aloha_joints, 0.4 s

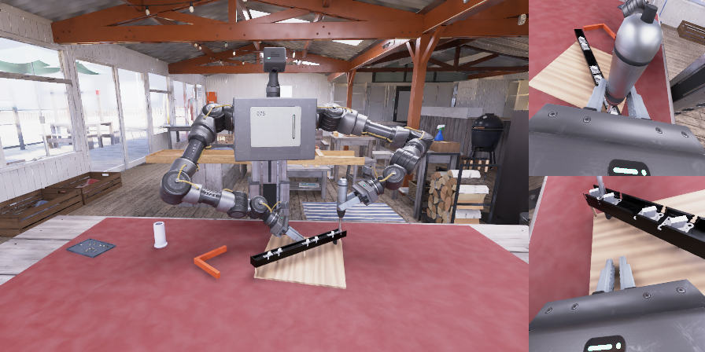R joints 51 25 -110 113 1 -31 -127, 349 64 21, 21 79 -58, 97 -25 0, 11. L joints 50 66 -69 118 -42 26 -136, 385 207 168, -8 -87 -48, -100 9 0, 35. Torso joints 746. Base. Camera 1359 -188 527, -96 11 -24, 11 99 0
[0.865, 1.158, -1.202, 2.052, -0.727, 0.450, -2.378, 0.32, 0.898, 0.432, -1.914, 1.970, 0.010, -0.547, -2.215, 0.10, 0.746, 0.000, 0.000, 0.000]

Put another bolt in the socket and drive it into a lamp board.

[0.873, 1.157, -1.198, 2.057, -0.735, 0.450, -2.367, 0.00, 0.900, 0.429, -1.916, 1.963, 0.002, -0.549, -2.209, 0.10, 0.745, 0.000, 0.000, 0.000]
